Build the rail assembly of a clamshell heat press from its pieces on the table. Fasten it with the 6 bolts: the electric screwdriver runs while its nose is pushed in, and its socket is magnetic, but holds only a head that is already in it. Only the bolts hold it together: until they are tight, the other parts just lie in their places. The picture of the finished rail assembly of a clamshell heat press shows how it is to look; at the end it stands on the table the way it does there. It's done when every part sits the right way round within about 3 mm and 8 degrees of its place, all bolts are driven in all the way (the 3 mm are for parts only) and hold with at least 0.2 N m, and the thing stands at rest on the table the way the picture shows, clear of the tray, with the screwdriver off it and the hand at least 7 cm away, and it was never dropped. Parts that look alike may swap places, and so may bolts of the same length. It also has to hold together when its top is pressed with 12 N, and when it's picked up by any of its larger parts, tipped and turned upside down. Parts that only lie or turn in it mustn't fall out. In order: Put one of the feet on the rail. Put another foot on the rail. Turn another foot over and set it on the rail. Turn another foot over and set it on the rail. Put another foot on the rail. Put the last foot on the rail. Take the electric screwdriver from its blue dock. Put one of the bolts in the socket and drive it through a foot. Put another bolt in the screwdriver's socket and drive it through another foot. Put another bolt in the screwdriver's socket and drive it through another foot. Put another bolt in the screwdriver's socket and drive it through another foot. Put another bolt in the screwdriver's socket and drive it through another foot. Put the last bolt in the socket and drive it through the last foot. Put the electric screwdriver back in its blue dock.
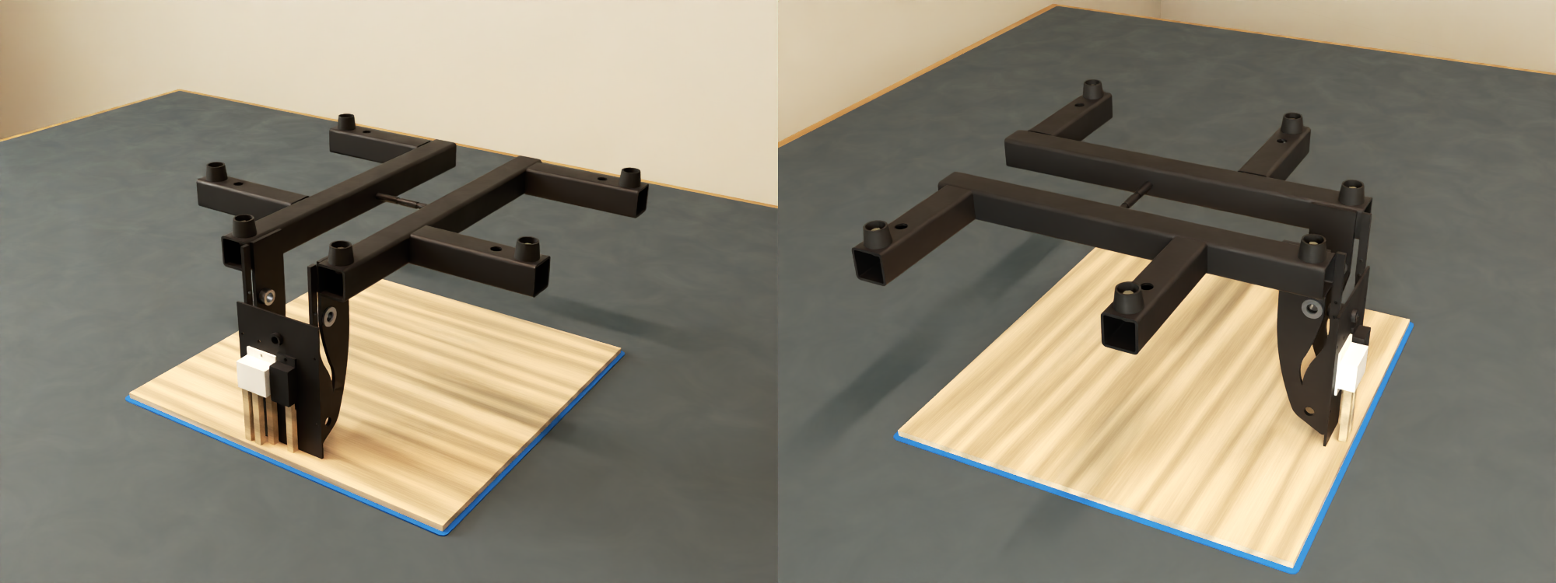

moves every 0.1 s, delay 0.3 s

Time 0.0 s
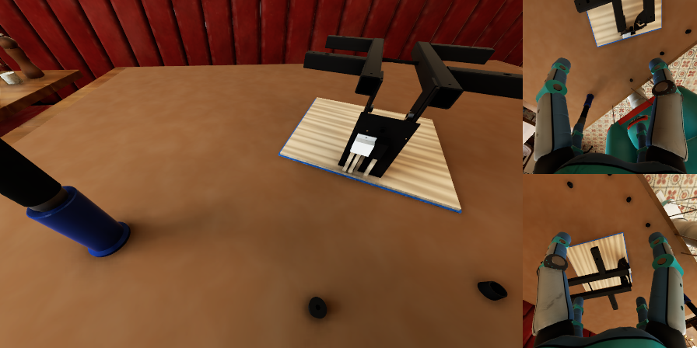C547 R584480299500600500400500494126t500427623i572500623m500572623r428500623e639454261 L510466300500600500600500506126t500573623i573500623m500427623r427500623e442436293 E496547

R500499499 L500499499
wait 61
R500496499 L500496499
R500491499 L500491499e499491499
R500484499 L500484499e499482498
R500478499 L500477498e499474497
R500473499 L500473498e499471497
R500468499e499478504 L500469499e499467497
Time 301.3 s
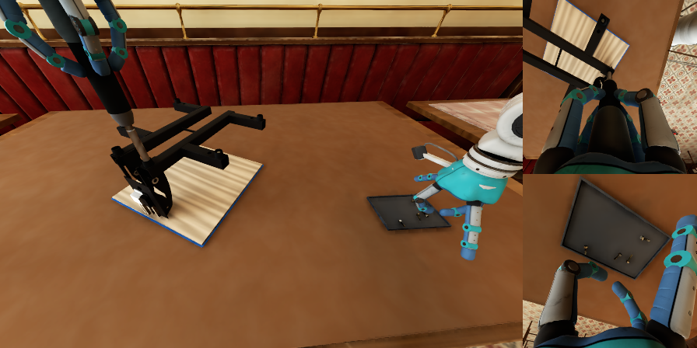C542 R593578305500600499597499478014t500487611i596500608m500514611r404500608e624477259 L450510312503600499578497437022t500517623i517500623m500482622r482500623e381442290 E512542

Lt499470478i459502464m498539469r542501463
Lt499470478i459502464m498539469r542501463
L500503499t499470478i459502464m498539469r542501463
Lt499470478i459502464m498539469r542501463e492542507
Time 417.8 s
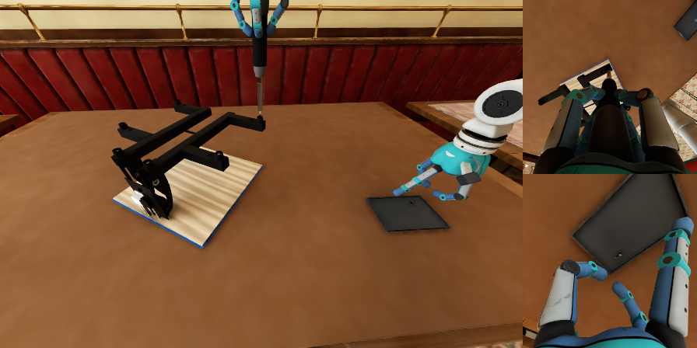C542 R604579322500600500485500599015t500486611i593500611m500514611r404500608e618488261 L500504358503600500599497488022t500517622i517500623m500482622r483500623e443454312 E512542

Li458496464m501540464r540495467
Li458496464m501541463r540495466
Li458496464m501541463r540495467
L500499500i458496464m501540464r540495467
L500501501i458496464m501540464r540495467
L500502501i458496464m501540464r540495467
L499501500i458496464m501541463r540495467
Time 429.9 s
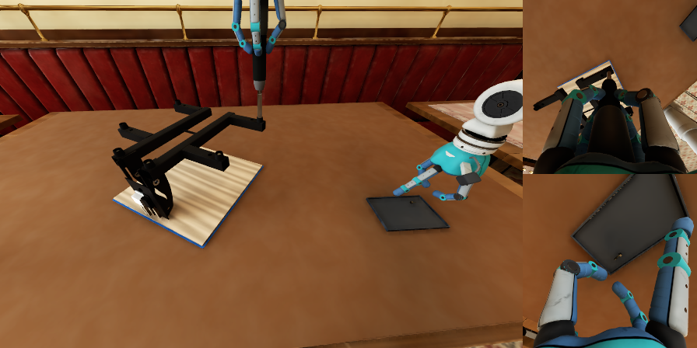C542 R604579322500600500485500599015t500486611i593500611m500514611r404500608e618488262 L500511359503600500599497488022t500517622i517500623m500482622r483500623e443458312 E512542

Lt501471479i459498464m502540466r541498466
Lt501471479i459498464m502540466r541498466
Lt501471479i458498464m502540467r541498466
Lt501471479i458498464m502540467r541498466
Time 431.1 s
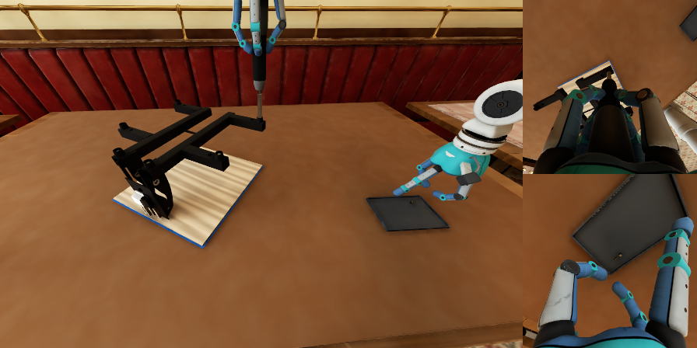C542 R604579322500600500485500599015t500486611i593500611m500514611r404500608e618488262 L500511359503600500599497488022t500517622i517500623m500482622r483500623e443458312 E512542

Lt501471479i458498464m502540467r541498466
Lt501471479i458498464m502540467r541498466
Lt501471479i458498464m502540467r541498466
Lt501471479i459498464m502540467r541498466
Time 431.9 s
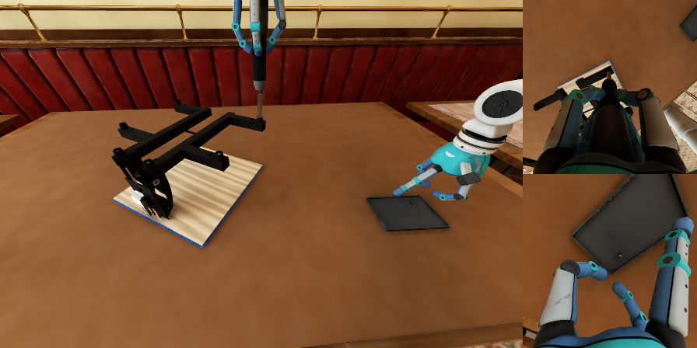C542 R604579322500600500485500599015t500486611i593500611m500514611r404500608e618488262 L500511359503600500599497488022t500517622i517500623m500482622r483500623e443458312 E512542

Lt501471479i459498464m502540467r541498466
Lt501471479i459498464m502540467r541498466
Lt501471479i458498464m502540467r541498466
Lt501471479i458498464m502540467r541498466
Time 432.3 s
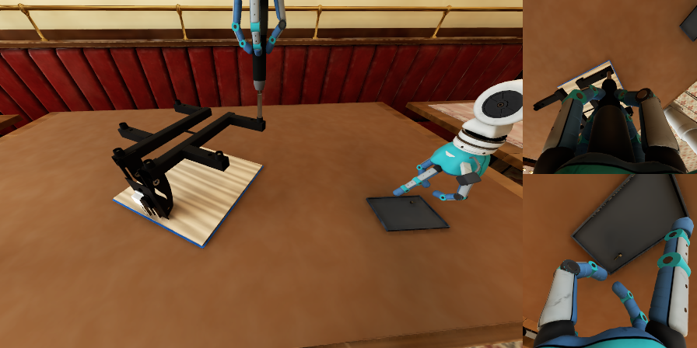C542 R604579322500600500485500599015t500486611i593500611m500514611r404500608e618488262 L500511359503600500599497488022t500517622i517500623m500482622r483500623e443458312 E512542

Lt501471479i458498464m502540467r541498466
Lt501471479i459498464m502540467r541498466
Lt501471479i459498464m502540467r541498466
Lt501471479i458498464m502540467r541498466
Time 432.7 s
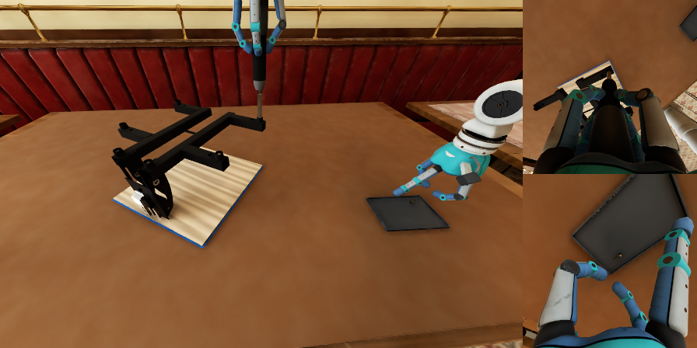C542 R604579322500600500485500599015t500486611i593500611m500514611r404500608e618488262 L500511359503600500599497488022t500517622i517500623m500482622r483500623e443458312 E512542

Lt501471479i458498464m502540467r541498466
Lt501471479i458498464m502540467r541498466
Lt501471479i459498464m502540467r541498466
Lt501471479i459498464m502540467r541498466
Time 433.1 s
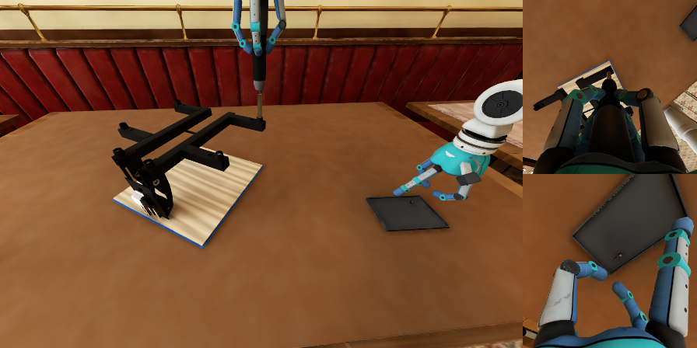C542 R604579322500600500485500599015t500486611i593500611m500514611r404500608e618488262 L500511359503600500599497488022t500517622i517500623m500482622r483500623e443458312 E512542

Lt501471479i458498464m502540467r541498466
Lt501471479i458498464m502540467r541498466
Rt500503500i503500497m500498500 Lt501471479i458498464m502540467r541498466
R497503499500502500500t500502499i503500498m500497499 L500498499t501471479i459498464m502540467r541498466
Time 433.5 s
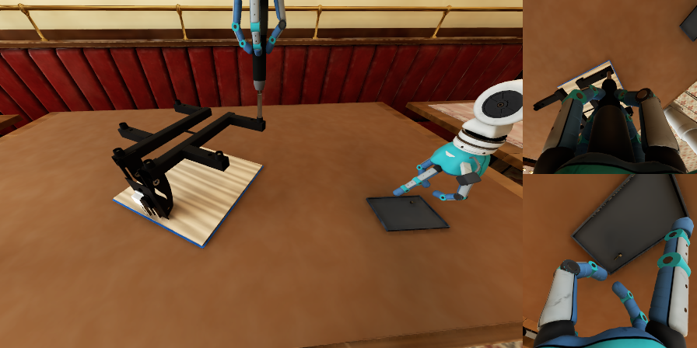C542 R604579322500600500485500599015t500486611i593500611m500514611r404500608e618488262 L500511359503600500599497488022t500517622i517500623m500482622r483500623e443458312 E512542

R494508499500503500500t500505497i501500499m500493496r503500503 L500492500t501471479i459498464m502540467r541498466
R491515498500505500500t500507495i498500502m500489493r505500504 L499483500i458498463m502540466r541498465
R490519498500506500500i495500504m500490493r505500504 L499474498500500499500i458498462m502540466r541498465
R493518497t500498502i502500498m500503503r498500498 L496471490499500495500i458498462m502540466r541498465
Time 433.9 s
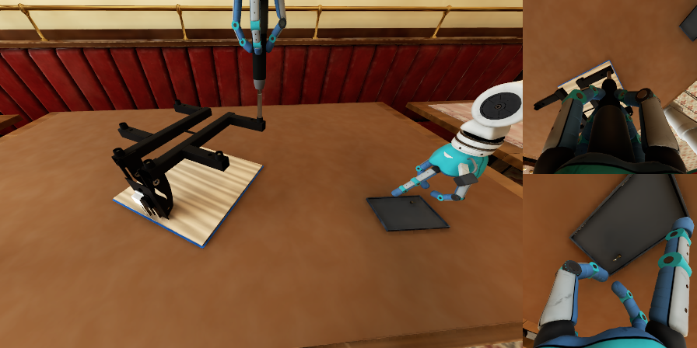C542 R603581322500600500487500599009t500488610i594500610m500511610r404500609e617489262 L500510360503600500599497488022t500517622i517500623m500482622r483500623e443457312 E512542

R497514497 L491478480498501490500i458498463m502540466r541498465e462498503
R499508498 L487487474497501486500i458498463m502540466r541498465
R500504500 L485492471497501483500t501471479i458498463m502540466r541497465
R500502499m500502501 L486496470497501482500t501471479i458498463m502540466r541497465
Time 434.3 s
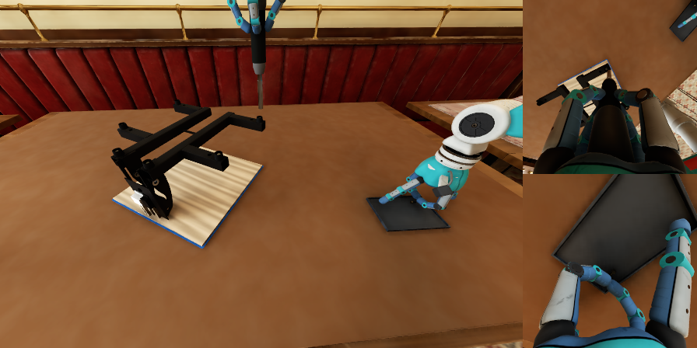C543 R597588323500600499492501600004t500491610i594500611m500508609r406500610e611494264 L496500356510599498599490488022t500517622i517500623m500482622r483500623e433453313 E512542

Rt500502500m500500502 L487499470496502482500t501471479i458498463m502540466r541497465
Rt500504500m500498502 L488503472496502482500t501471479i458498463m502540467r541497466
L488505474497501482500t501471479i458498463m502540467r541497466
Rt500504501m500498502 L489506473497501482500t501471479i458498463m502540466r541497465
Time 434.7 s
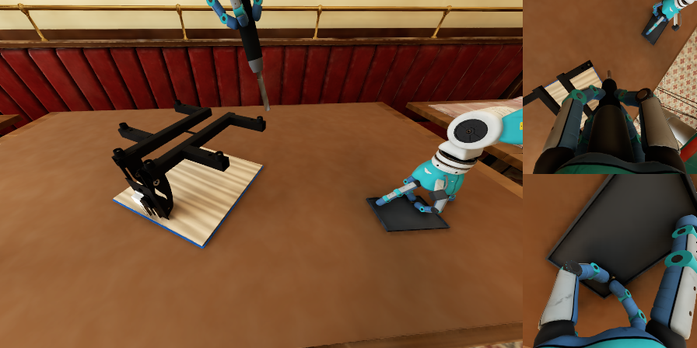C542 R600590322500600500492500600006t500489611i596500609m500509609r404500608e613496263 L493500343535593493592464486022t500517622i517500623m500482622r483500623e412459311 E512542

Rt500504501m500497502 L490506472497502482500t501471479i458498463m502540466r541497465
L491506473497502482500t501471479i458498463m502540466r540497465
Rt500502498i499500501m500497498r501500501 L491507473497501482500t501471479i458498463m502540467r540497466
Rt500503495i496500504m500494494r503500503 L492509472497501482500t501471479i458498463m502540467r540497466
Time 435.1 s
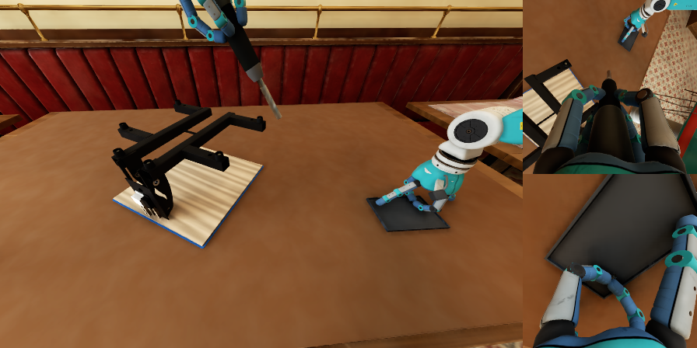C542 R600590322500600500492500600000t500494611i596500609m500506610r404500608e613495263 L489503331559580489579440487022t500517622i517500623m500482622r483500623e394468304 E512542

Rt500502496i495500504m500496495r504500504 L494511471497501482500t501471479i458498463m502540467r540497466e473522476
Ri495500504r505500504 L497513469497501483500i458498462m502540466r540497465
Rt500504498i496500503m500495497r505500504 L499514466497501484500i458498462m502540466r541497465
Rt500504498i495500504m500495497 L503514469498501488500t501471479i458498463m502540466r540497465
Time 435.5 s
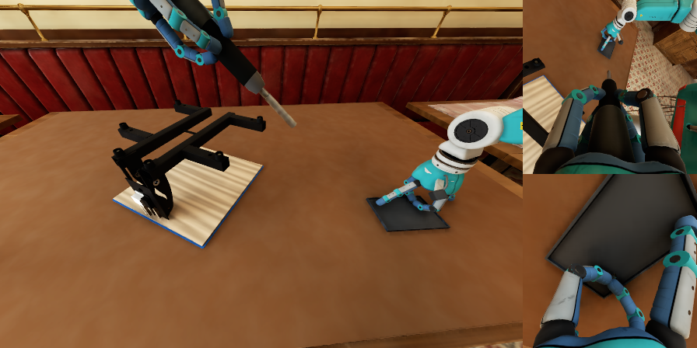C542 R600590322500600500492500600000t500494610i594500611m500505609r406500610e613496263 L486507319578561485560421489022t500517622i517500623m500482622r483500623e380478294 E512542

Rt500505497m500494496r505500503 L508513475499501493500t501471479i458498463m502540466r540497465
R501501498i495500504m500492495r505500503 L510509484t501471479i458498463m502540466r540497465
Rt500506496i495500504m500491494r505500503 L508505492t501471479i458498463m502540467r540497466
Rm500491493r506500504 L504501497t501471479i458498463m502540467r540497466
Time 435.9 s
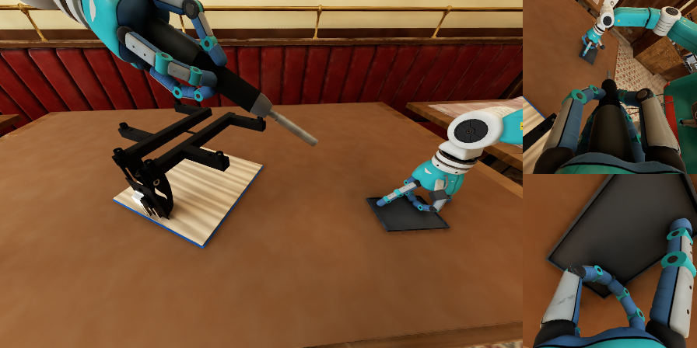C542 R600590322500600500493500600000t500494610i592500612m500505609r411500614e613496263 L487514307587546482545411490022t500517622i517500623m500482622r483500623e375487286 E512542

Rt500507495m500490492 L502499499t501471479i458498463m502540467r540497466
Rt500507494i494500504m500489491 Lt501471479i458498462m502540466r540497465
Rr506500503 Lt501471479i458498462m502540466r540497465
Lt501471479i458498463m502540466r540497465
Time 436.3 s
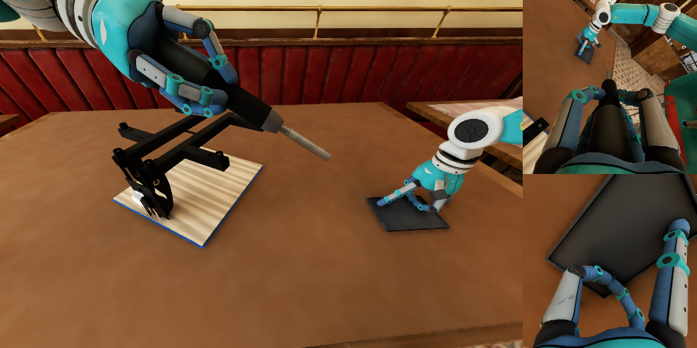C542 R600590322500600500492500600000t500494611i591500613m500505610r413500616e613496263 L490516305587545482544411490022t500517622i517500623m500482622r483500623e376489287 E512542

Rr506500503 Lt501471479i458498463m502540466r540497465
Lt501471479i458498463m502540467r540497466
Lt501471479i458498463m502540467r540497466
Lt501471479i458498462m502540466r540497465
Lt501471479i458498462m502540466r540497465
Lt501471479i458497463m502540466r540497465
Lt501471479i458497463m502540466r540497465
Lt501471479i458497463m502540467r540497466
R500499498 Lt501471479i458497462m502540466r540497465
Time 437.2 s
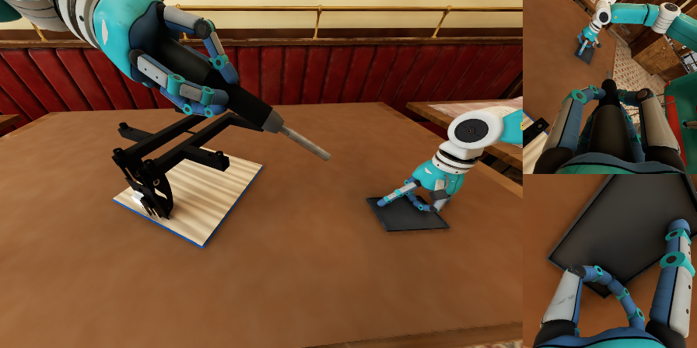C542 R600590322500600500492500600000t500494611i591500613m500505610r414500616e613495263 L490516305587545482544411490022t500517622i517500623m500482622r483500623e376489287 E512542

R500493498 Lt501471479i458497462m502540466r540497465
R498485497500501501500r505500503 Lt501471479i458497462m502540466r540497465
R493475496501502503500i494500504r504500502 Lt501471479i458497463m502540467r540497466
R485468493501503507500i494500503r504500502 Lt501471479i458497463m502540467r540497466
R475465488502504513500i494500503r504500502 Lt501471479i458497462m502540466r540497465
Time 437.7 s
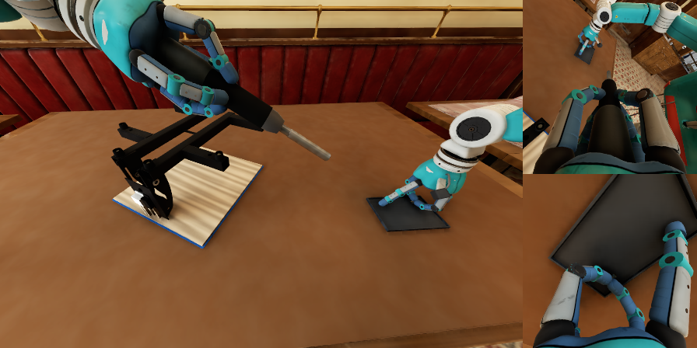C542 R600587321500600500493500600000t500494611i587500616m500505610r418500618e614493262 L490516305587545482544411491022t500517622i517500623m500482622r483500623e376489287 E512542

R469465484503506518500i495500503 Lt501471479i458497462m502540466r540497465
R466466483503507521500t500507495i494500503r503500502 Lt501471479i458497462m502540466r540497465
R466467483502508522500 Lt501471479i458497463m502540467r540497465
R466468483502508523500i497500501 Lt501471479i458497463m502540467r540497465
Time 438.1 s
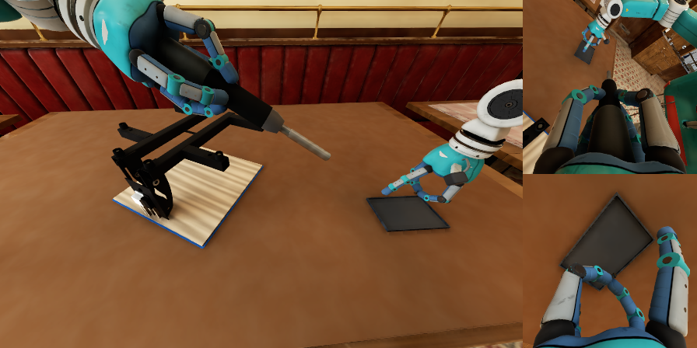C542 R590574317482598504500496600000t500494611i580500620m500505610r422500620e624486256 L490516305587545482544411490022t500517622i517500623m500482622r483500623e376489287 E512542

R466469483501507523500i498500501 Lt501471479i458497462m502540466r540497465
R465470483501506523500t500506496m500490493 Lt501471479i458497462m502540466r540497465
R464470483500505521500 Lt501471479i458497462m502540466r540497465
R508505503500499495500 Lt501471479i458497463m502540467r540497465
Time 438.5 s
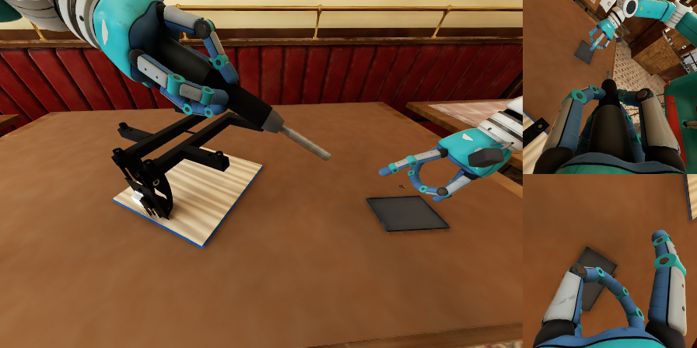C542 R574560310452587510513496599000t500496609i576500622m500504609r424500622e632484246 L490516305587545482544411490022t500517622i517500623m500482622r483500623e376489287 E512542

Rt500507495m500490492 Lt501471479i458497463m502540467r540497465
R510506505 Lt501471479i458497462m502540466r540497465
Rm500489492 Lt501471479i458497462m502540466r540497465
Lt501471479i458497462m502540466r540497465
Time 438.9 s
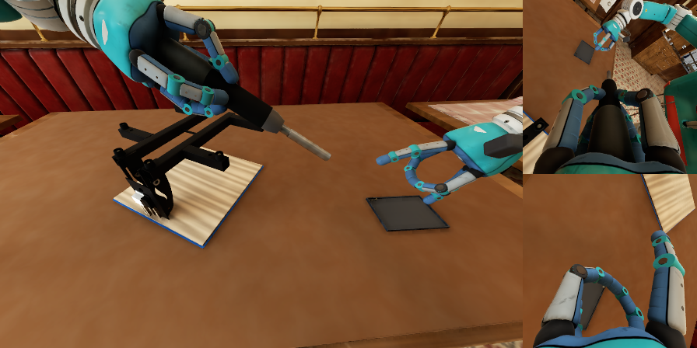C543 R570561311448585511515496599000t500497610i575500622m500503610r424500622e631487246 L488518306587545482544411491022t500517622i517500623m500482622r483500623e375491288 E512542

Li458497463m502540467r540497466
Rt500507494m500489491 Li458497463m502540467r540497466
Lt501471479i458497462m502540466r540497465
Lt501471479i458497462m502540466r540497465
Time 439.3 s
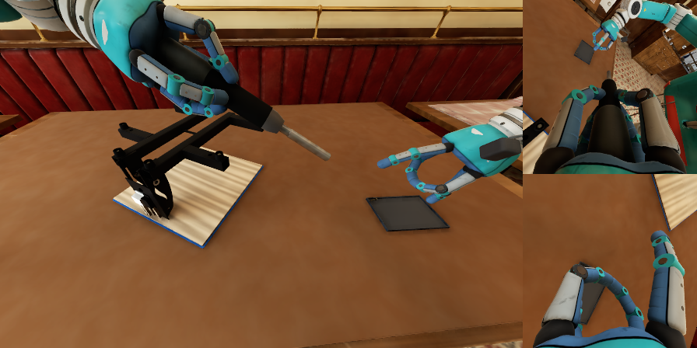C542 R572558309448585511515496599000t500497610i575500622m500503610r424500622e633485245 L490516305587545482544411490022t500517622i517500623m500482622r483500623e376489287 E512542

Lt501471479i458497462m502540466r540497465
Li458497463m502540467r540497466
Li458497463m502540467r540497466
Lt501471479i458497462m502540466r540497465
Lt501471479i458497462m502540466r540497465
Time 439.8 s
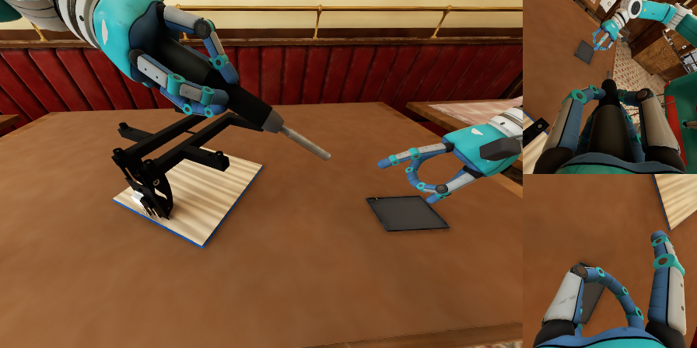C542 R572558309448585511515496599000t500497610i575500622m500503610r424500622e633485245 L490516305587545482544411490022t500517622i517500623m500482622r483500623e376489287 E512542

Lt501471479i458497462m502540466r540497465
Li458497463m502540467r540497466
Li458497463m502540467r540497466
Lt501471479i458497462m502540466r540497465
Lt501471479i458497462m502540466r540497465
Lt501471479i458497462m502540466r540497465
Lt501471479i458497462m502540467r540497465
Lt501471479i458497462m502540467r540497465
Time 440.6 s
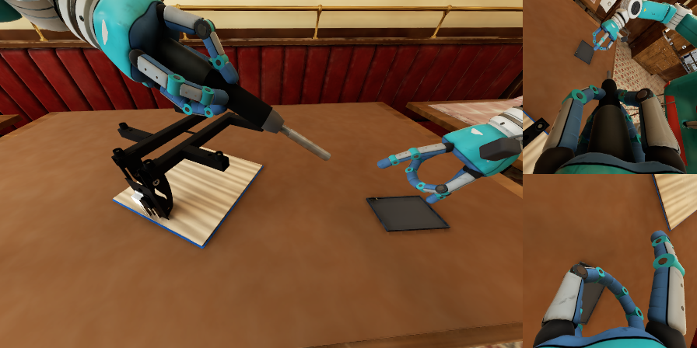C542 R572558309448585511515496599000t500497610i575500622m500503610r424500622e633485245 L490516305587545482544411490022t500517622i517500623m500482622r483500623e376489287 E512542

Li458497463m502540467r540497466
Lt501471479i458497462m502540466r540497465
Lt501471479i458497462m502540466r540497465
Lt501471479i458497462m502540466r540497465
Lt501471479i458497462m502540467r540497465
Lt501471479i458497462m502540467r540497465
Li458497463m502540467r540497466
Li458497463m502540467r540497466
Lt501471479i458497462m502540466r540497465
Li458497462m502540467r540497466
Lt501471479i458497462m502540467r540497465
Lt501471480i458497463m502540467r540497466
